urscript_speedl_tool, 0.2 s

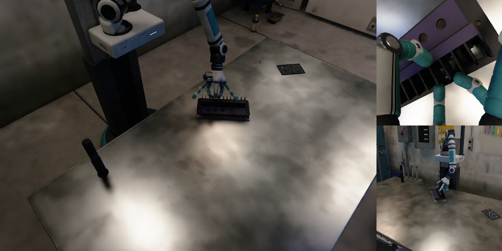R 130 910 954, -5 84 -54, 7 55 84, 41, tips 0 -27 133, 108 -35 133, 17 24 133, -17 24 132, -109 -37 133. Base. Camera 973, -1 76 65, 100 1 0

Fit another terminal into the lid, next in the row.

speedl(in_tool([0.001, 0.000, -0.016, 0.00, 0.00, 0.00]), a=5)
rq_move(187)
set_thumb([0.000, 0.007, 0.000])
set_index([0.005, -0.003, -0.006])
set_middle([-0.004, -0.007, 0.000])
set_ring([0.007, -0.011, 0.000])
set_little([-0.007, 0.001, -0.006])
set_base([0.000, 0.000, 0.00])
